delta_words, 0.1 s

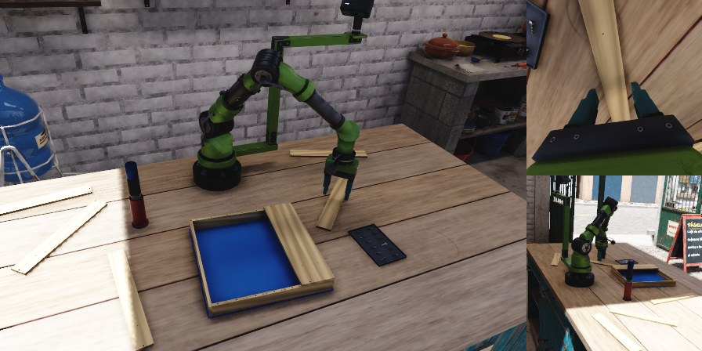R 273 708 1004, 0 100 0, -92 0 38, 60. Camera 751, 3 55 84, 100 -5 0

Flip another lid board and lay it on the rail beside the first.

R down 3 away 1 tipaway 0
